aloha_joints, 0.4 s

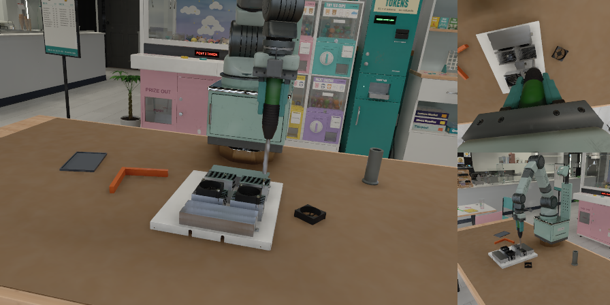R joints -13 22 6 121 -4 38 22, 377 94 249, 0 0 -100, 1 100 0, 37. Camera 1210 152 428, -93 -17 -33, -20 98 7
[-0.225, 0.379, 0.112, 2.107, -0.071, 0.655, 0.389, 0.39]

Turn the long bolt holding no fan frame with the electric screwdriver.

[-0.228, 0.401, 0.108, 2.115, -0.075, 0.627, 0.393, 0.00]
